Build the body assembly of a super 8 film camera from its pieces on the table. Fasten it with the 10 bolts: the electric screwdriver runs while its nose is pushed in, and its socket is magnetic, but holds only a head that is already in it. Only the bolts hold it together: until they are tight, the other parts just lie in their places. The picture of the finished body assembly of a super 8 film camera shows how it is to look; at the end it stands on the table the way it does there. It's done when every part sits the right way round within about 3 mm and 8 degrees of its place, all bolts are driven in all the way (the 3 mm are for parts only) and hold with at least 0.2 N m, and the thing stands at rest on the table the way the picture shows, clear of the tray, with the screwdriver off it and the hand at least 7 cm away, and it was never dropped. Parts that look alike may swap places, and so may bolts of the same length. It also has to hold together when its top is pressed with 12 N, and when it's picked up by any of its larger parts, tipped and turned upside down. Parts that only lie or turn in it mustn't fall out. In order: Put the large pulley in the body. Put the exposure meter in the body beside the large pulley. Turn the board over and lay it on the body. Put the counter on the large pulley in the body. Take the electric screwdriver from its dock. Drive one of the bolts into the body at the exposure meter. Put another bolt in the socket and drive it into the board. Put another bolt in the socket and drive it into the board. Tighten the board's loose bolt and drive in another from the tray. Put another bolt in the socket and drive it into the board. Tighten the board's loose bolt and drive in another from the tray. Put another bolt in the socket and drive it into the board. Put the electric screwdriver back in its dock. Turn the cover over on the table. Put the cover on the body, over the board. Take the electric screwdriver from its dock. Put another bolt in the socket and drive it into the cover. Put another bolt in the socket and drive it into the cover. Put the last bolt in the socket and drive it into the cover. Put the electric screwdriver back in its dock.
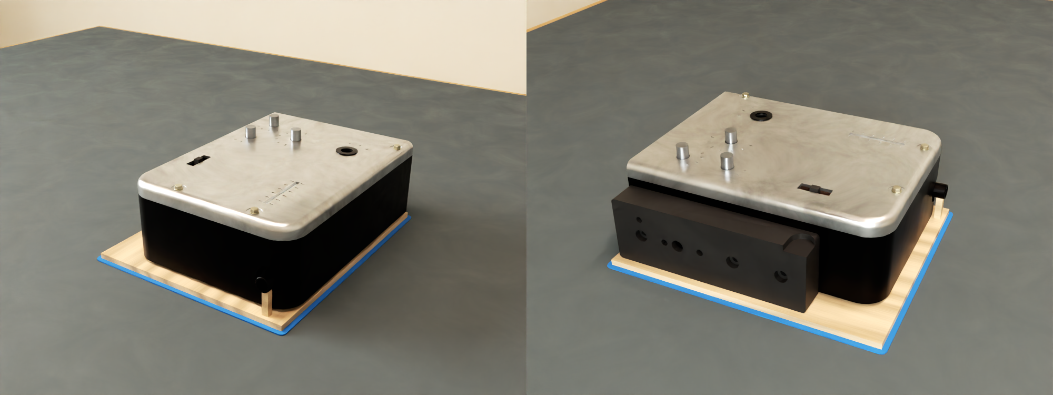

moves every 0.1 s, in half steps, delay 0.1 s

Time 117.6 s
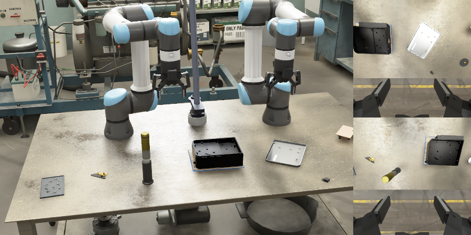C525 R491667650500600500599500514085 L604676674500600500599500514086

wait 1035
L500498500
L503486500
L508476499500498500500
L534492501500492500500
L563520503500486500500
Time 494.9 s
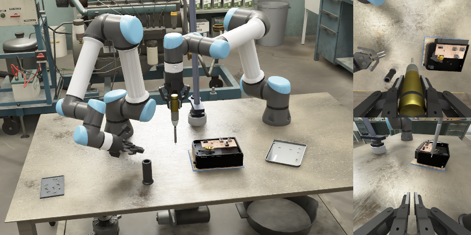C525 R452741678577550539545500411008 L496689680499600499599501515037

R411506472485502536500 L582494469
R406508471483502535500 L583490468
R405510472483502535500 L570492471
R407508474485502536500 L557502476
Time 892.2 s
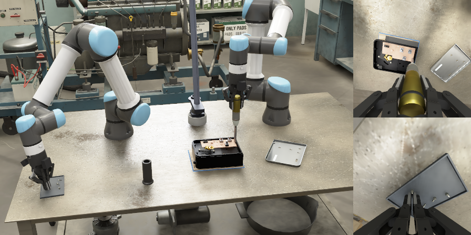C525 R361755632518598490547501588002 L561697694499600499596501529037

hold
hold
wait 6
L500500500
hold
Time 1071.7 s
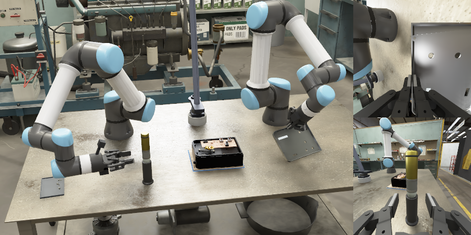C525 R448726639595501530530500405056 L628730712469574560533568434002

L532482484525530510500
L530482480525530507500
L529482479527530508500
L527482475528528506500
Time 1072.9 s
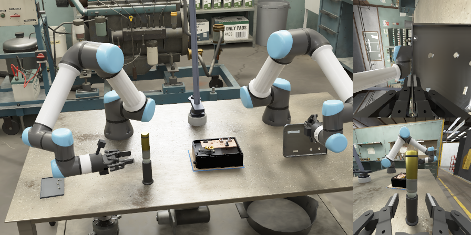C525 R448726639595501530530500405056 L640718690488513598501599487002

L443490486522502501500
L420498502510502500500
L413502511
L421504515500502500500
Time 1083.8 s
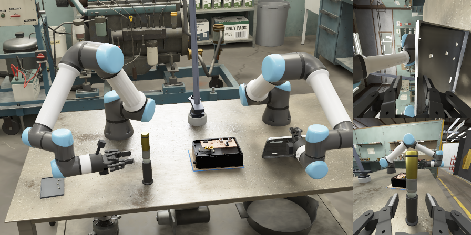C525 R448726639595501530530500405056 L618723671490508599501600492045

L503524470462500496500
L503532470462500496500
L503542470462500496500
L502548468461500495500
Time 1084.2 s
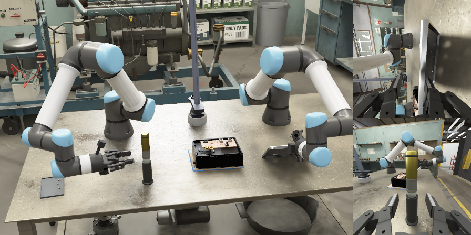C525 R448726639595501530530500405056 L619730665490535593503594465045

L503552470461500495500
L504554472462500496500
L503552477464500495500
L501548483464500495500
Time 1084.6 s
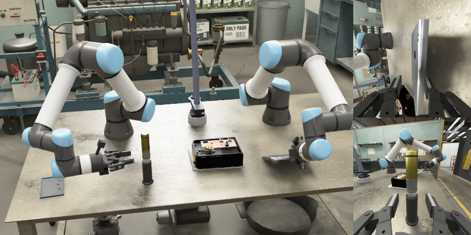C525 R448726639595501530530500405056 L619741658491559580506581442045

L501544486465500496500
L503540490467500497500
L502534491471500498500
L502524491474500498500
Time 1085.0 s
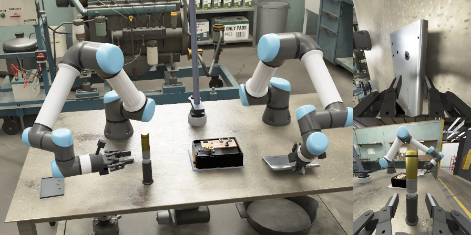C525 R448726639595501530530500405056 L620751655493576565508565424045

L500512490481500498500
L500502490487500497500
L500500490491500498500
L500500490493500500500
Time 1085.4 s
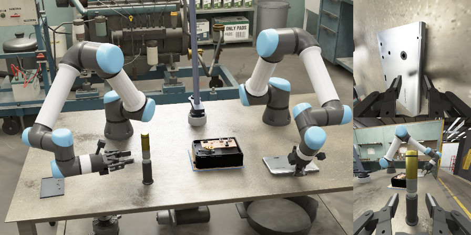C525 R448726639595501530530500405056 L620753653494583555508555417045

hold
hold
hold
hold
hold
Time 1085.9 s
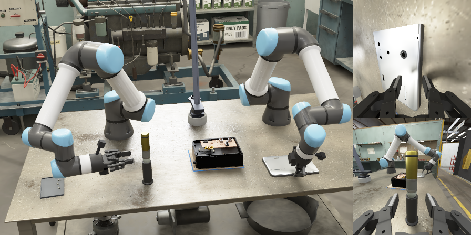C525 R448726639595501530530500405056 L620753652494585553508553416044

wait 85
R500494500 L500494500
R500480500 L502480501500498500500
R500460500 L506470502499490494500
R499434502 L514468505495470484500
R499412504 L521474509494452475500
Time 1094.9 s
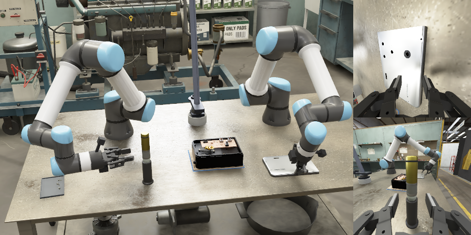C525 R448720639595501530530500405056 L621749652494585552515552416044

R498404503 L525488510493440470500
R498406503 L527500511493438470500
R500408503500498500500 L526502512492438471500
R516420505504490505510 L526502512492436471522
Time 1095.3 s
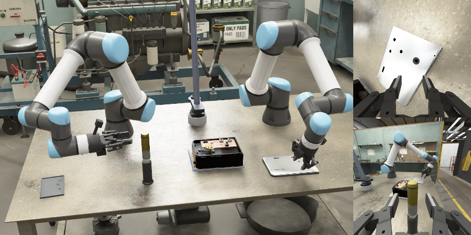C525 R447701640595502530530500405056 L626747654492589545555542428044

R547450511508476519500 L524502511492436471500
R573484513512464530500 L525504510494436472500
R586514513513460538500 L526504512494434475500
R586532513513462543500 L525502517493434477500
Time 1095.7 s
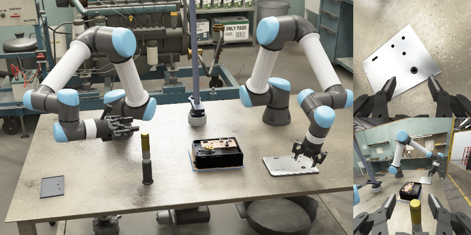C525 R456690641588513545544510411066 L631747657492593536590522463067

R587538514507464546500 L522500517493434477500
R589540513502468547500 L519500517493434480500
R589538508498472549500 L522502517493432480500
R588536504495476549500 L522500517492432481500
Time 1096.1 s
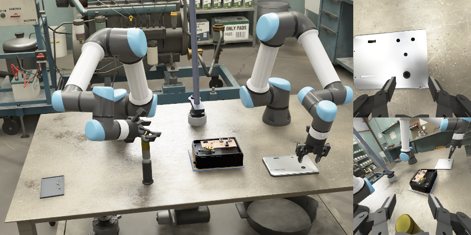C525 R478699644561538570559537428066 L637748661492596526598503518066

R588534500490480545500 L521500516493432482500
R590532498486484545500 L521500516492432484500
R588534500483488542500 L519500517491432485500
R592534502479490540500 L520500520491430485500
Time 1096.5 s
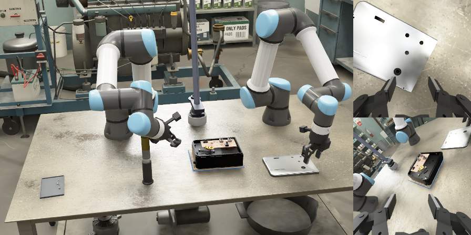C525 R497706644533559573554552434066 L641748664494598516576494564066

R589536506478494536500 L520500520493432487500
R588536510476498532500 L520502520493432490500
R587532512474500528500 L517502521490430490500
R588530510473500525500 L513502523490434493500
